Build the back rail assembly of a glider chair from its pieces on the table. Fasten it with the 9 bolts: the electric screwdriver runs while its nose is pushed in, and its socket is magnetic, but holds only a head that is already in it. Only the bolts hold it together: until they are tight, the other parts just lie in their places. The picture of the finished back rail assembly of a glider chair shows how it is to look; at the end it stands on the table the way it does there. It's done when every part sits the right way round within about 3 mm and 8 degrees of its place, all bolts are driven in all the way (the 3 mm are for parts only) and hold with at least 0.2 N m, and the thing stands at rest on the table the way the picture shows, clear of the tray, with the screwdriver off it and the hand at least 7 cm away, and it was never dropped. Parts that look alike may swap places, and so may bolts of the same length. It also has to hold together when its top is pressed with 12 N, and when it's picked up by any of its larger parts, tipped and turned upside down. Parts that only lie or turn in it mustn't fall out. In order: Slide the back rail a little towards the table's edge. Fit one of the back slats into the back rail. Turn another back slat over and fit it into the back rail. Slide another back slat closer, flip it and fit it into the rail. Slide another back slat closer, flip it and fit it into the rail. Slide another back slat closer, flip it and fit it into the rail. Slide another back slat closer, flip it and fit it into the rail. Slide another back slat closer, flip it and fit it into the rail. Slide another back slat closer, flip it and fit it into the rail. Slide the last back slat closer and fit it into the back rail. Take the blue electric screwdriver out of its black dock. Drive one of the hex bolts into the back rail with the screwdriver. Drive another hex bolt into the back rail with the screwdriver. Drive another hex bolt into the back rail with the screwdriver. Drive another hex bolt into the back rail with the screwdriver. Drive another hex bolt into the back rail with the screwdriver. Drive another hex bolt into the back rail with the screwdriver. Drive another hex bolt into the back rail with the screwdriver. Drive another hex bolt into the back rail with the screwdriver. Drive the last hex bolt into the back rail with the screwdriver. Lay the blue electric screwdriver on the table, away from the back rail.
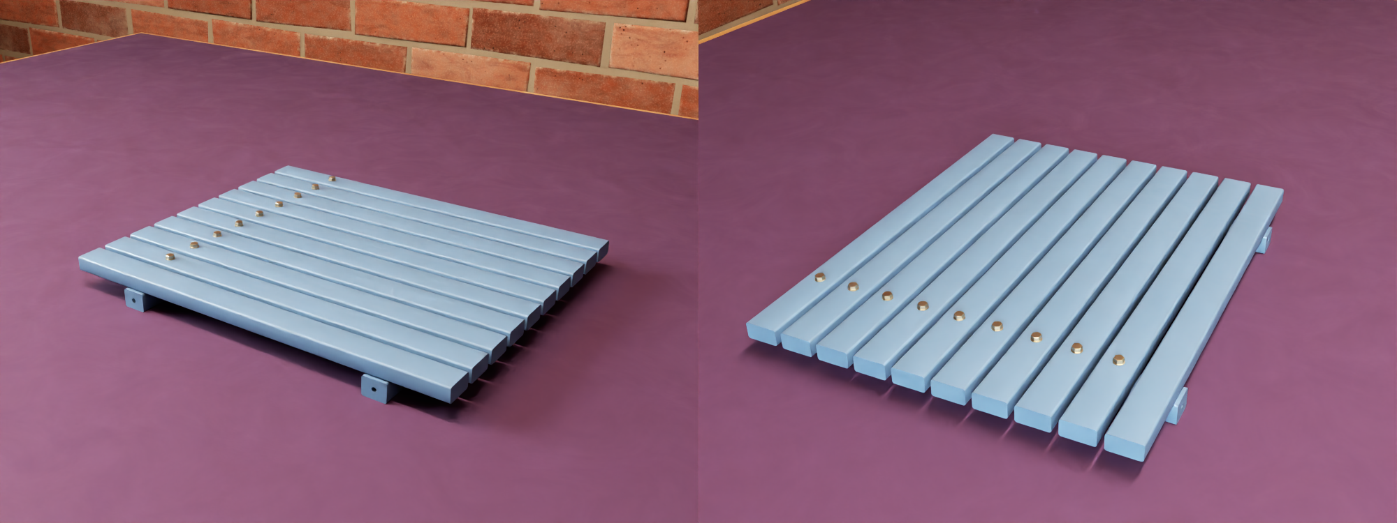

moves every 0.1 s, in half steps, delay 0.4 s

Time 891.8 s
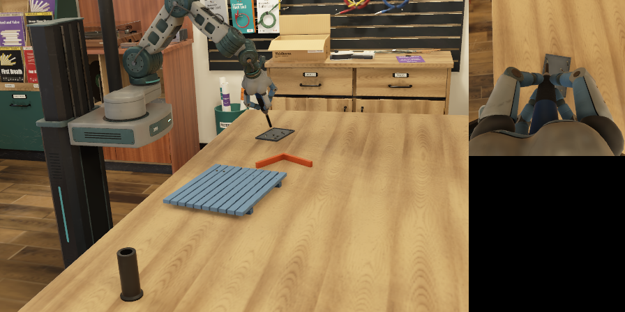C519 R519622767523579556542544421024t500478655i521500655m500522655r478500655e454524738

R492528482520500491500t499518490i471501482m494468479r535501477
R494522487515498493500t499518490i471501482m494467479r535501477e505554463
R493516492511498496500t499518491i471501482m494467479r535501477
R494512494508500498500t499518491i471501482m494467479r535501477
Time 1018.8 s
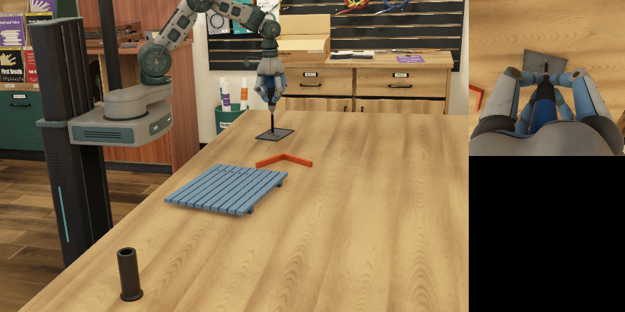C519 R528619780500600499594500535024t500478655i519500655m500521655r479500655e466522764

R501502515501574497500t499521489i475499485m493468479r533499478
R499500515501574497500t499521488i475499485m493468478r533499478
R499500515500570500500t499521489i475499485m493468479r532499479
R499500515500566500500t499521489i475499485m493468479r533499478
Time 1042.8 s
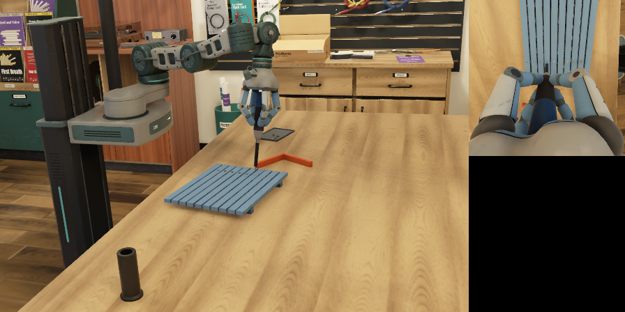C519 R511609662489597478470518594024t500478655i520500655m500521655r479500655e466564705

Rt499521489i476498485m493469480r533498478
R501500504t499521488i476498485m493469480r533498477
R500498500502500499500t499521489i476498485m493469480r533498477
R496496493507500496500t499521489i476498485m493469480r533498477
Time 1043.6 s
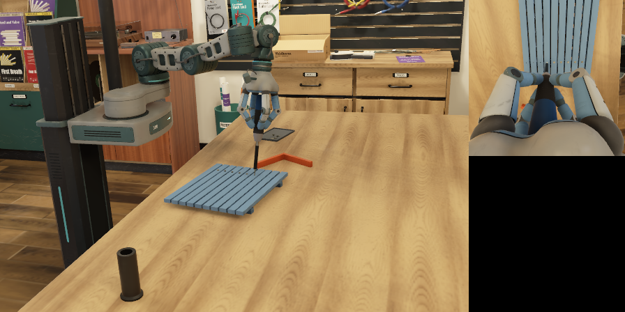C519 R511611662489597479470517594024t500478655i520500655m500521655r479500655e466566705

R489500478514500491500t499521489i476498486m493469480r533498478e484480482
R489500480511500494500t499521489i476498485m493469480r534498477
R491500486507500496500t499521489i476498486m493469480r534498477
Rt499521489i476498485m493469480r533498477
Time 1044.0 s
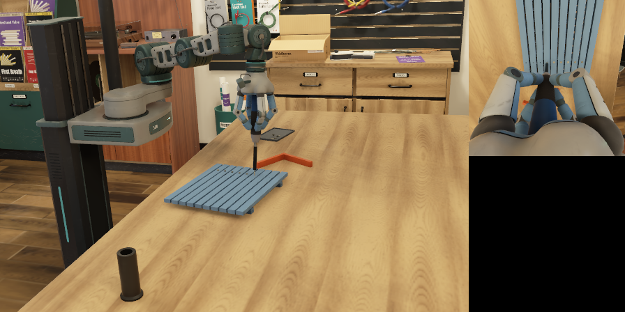C519 R508610657495600492471507595024t500478655i520500655m500521655r479500655e463559699

Rt499521489i476498486m493469480r533498478
Rt499521489i476498485m493469480r533498477
Rt499521489i476498485m493469480r534498477
Rt499521489i476498486m493469480r534498477
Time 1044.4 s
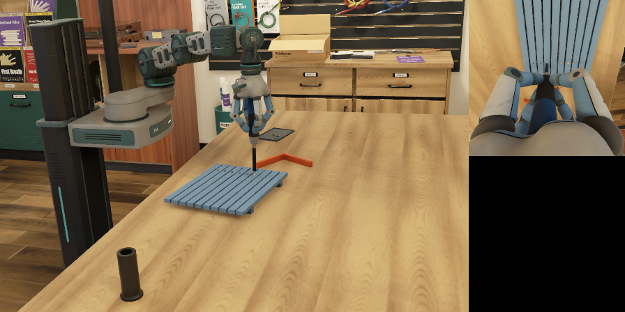C519 R506611653499600498471501596024t500478655i520500655m500521655r479500655e460555696

Rt499521489i476498485m493469480r533498477
Rt499521489i476498486m493469480r533498478
Rt499521489i476498485m493469480r533498477
Rt499521489i476498486m493469480r534498477
Rt499521489i476498486m493469480r534498477
Rt499521489i476498485m493469480r534498477
R502500499t499521489i476498485m493469480r533498477
R504502499t499521489i476498486m493469480r533498478
Rt499521489i476498485m493469480r534498477
Rt499521489i476498486m493469480r534498477
Rt499521489i476498486m493469480r534498477
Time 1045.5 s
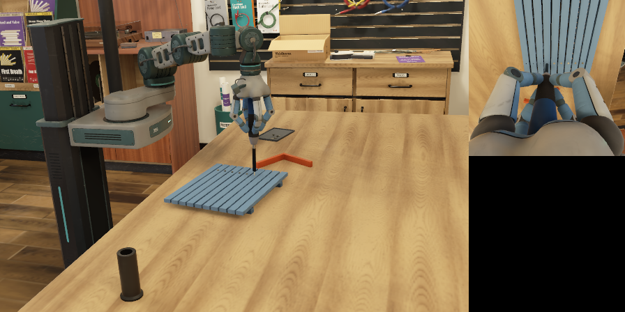C519 R506611653499600498471501596024t500478655i520500655m500521655r479500655e460555696

Rt499521489i476498485m493469480r533498477
Rt499521489i476498485m493469480r533498477
Rt499521489i476498485m493469480r534498477
Rt499521489i476498486m493469480r534498477
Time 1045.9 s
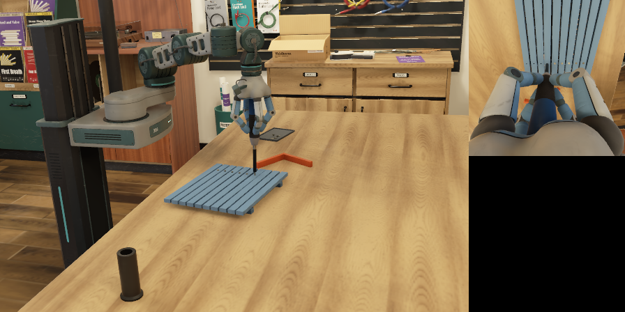C519 R507611653499600498471501596024t500478655i520500655m500521655r479500655e460556696

Rt499521489i476498485m493469480r534498477
Rt499521489i476498485m493469480r533498477
Rt499521489i476498485m493469480r533498477
R500502500t499521489i476498485m493469480r534498477
R500506500t499521489i476498485m493469480r534498477
R498506501t499521489i476498485m493469480r534498477
R498502501t499521489i476498485m493469480r533498477
R500504500t499521489i476498486m493469480r533498478
R502506499t499521489i476498485m493469480r533498478
R500506500t499521489i476498486m493469480r533498478
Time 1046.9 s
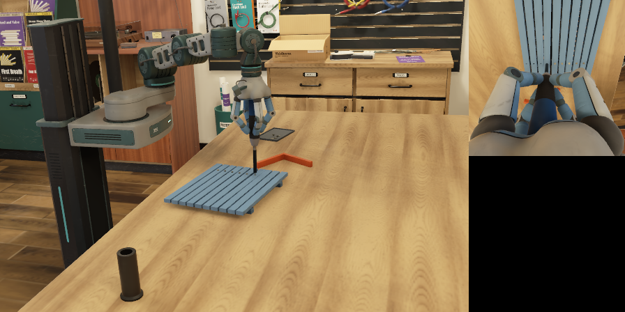C519 R507612653499600498471501596024t500478655i520500655m500521655r479500655e460557695

R500506500t499521489i476498486m493469480r533498478
R500506500t499521489i476498486m493469480r533498478
R500508500t499521489i476498485m493469480r533498478
Rt499521489i476498485m493469480r533498478
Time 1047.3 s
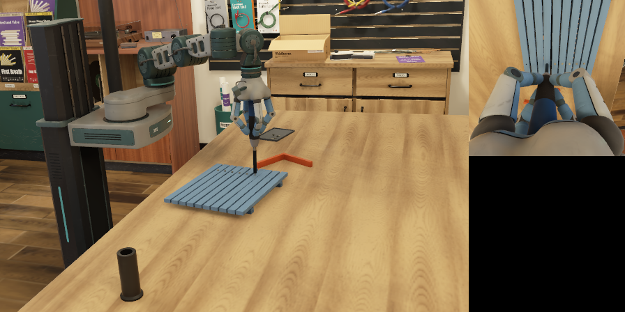C519 R507612653500600498471502596024t500478655i520500655m500521655r479500655e460557695

Rt499521489i476498485m493469480r533498478
Rt499521489i476498486m493469480r533498478
R500508500t499521489i476498486m492469480r533498478
Rt499521489i476498486m492469480r533498478
Rt499521488i476498485m492469480r533498477
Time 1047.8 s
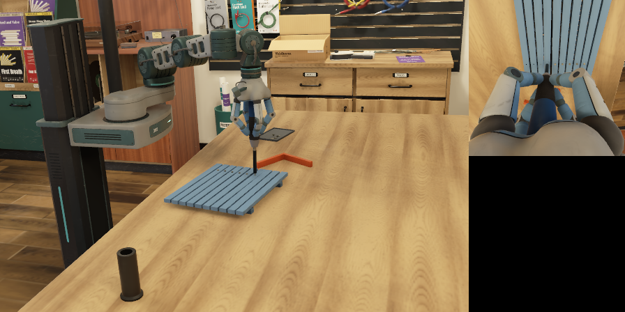C519 R507613653500600498471502596024t500478655i520500655m500521655r479500655e460558695

R500508500t499521488i476498485m492469480r533498477
Rt499521489i476498486m492469480r533498478
Rt499521489i476498486m492469480r533498478
Rt499521489i476498486m492469480r533498478
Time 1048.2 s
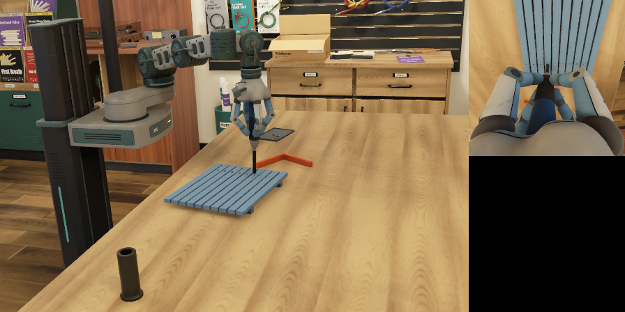C519 R507613653500600498471502596024t500478655i520500655m500521655r479500655e460558695

Rt499521489i476498486m492469480r533498478
R501508502t499521489i476498486m492469480r533498478
Rt499521489i476498486m492469480r533498478
Rt499521489i476498486m492469480r533498478
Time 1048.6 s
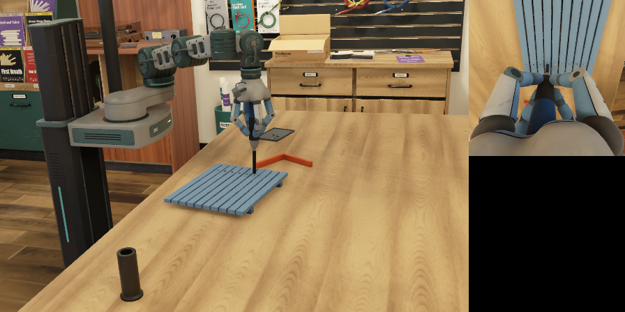C519 R507613653500600498471502596024t500478655i520500655m500521655r479500655e460558695

Rt499521489i476498486m492469480r533498478
R500508500t499521489i476498486m492469480r533498478
Rt499521488i476498485m492469480r533498477
Rt499521489i476498486m492469480r533498478
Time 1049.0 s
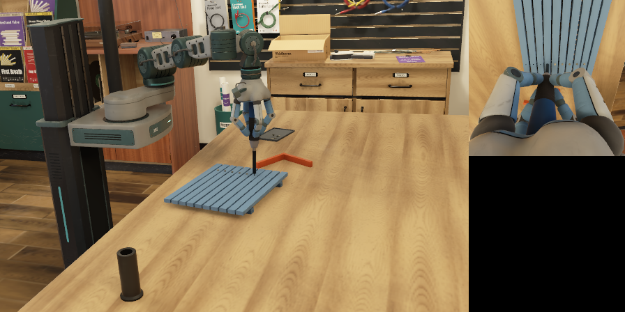C519 R507613653500600498471502596024t500478655i520500655m500521655r479500655e460558695

R502508499t499521489i476498486m492469480r533498478
Rt499521489i476498486m492469480r533498478
Rt499521489i476498486m492469480r533498478
Rt499521488i476498485m492469480r533498477
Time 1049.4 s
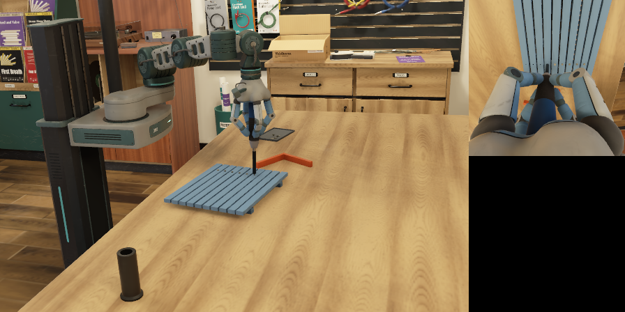C519 R507613653500600498471502596024t500478655i520500655m500521655r479500655e460559695

Rt499521488i476498485m492469480r533498477
Rt499521489i476498486m492469480r533498478
Rt499521489i476498486m492469480r533498478
Rt499521489i476498486m492469480r533498478
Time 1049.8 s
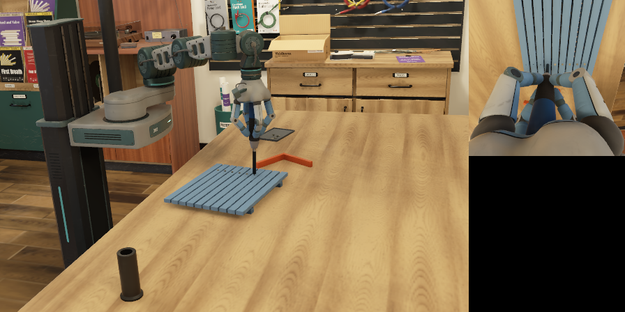C519 R507614653500600498471502596024t500478655i520500655m500521655r479500655e460559695

Rt499521489i476498486m492469480r533498477e518504471
Rt499521489i476498486m492469480r533498477
Rt499521489i476498486m492469480r534498477
R499506503t499521489i476498486m492469481r533498478
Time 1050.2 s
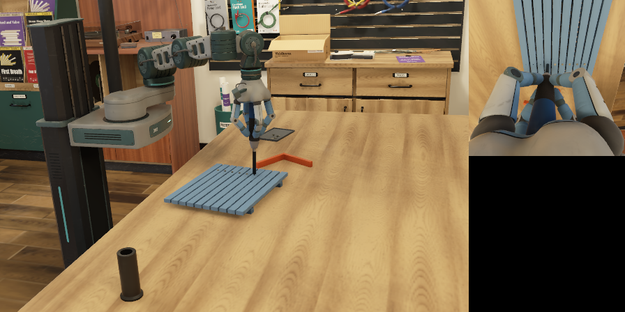C519 R507614653499600498471502596024t500478655i520500655m500521655r479500655e460559695

Rt499521489i476498486m492469481r533498478
Rt499521489i476498486m492469481r533498478
R500508500t499521488i476498486m492469480r533498477
Rt499521488i476498486m492469480r533498477
